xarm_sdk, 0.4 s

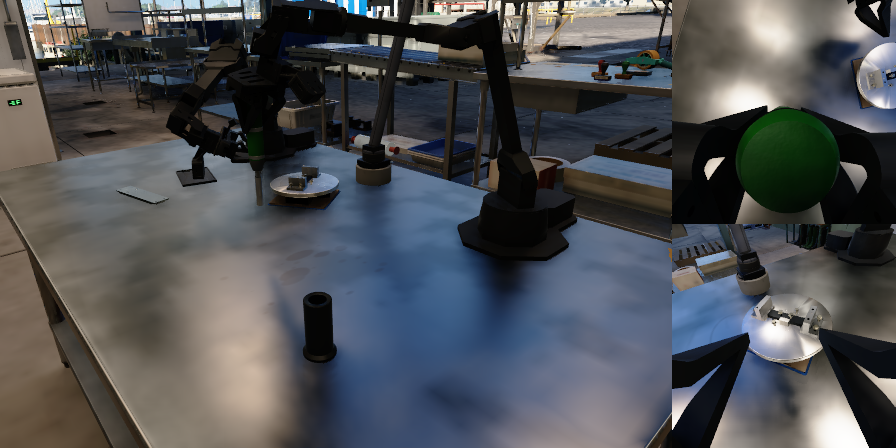R 321 -75 121, -77 44 -47, 50 87 -1, 64. L 466 166 250, 12 -36 -92, -96 -29 -1, 30. Camera 915 945 438, -58 -71 -40, -77 64 -3
right.set_servo_cartesian([320.7, -75.1, 121.1, -178.3, -62.1, 148.4])
right.set_gripper_position(820)
left.set_servo_cartesian([466.1, 166.0, 250.0, -179.2, -22.4, -73.7])
left.set_gripper_position(386)

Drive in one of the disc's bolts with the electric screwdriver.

right.set_servo_cartesian([320.8, -75.0, 121.3, -178.3, -62.1, 148.5])
left.set_servo_cartesian([401.1, 101.6, 248.5, -179.0, -22.5, -85.0])
left.set_gripper_position(257)
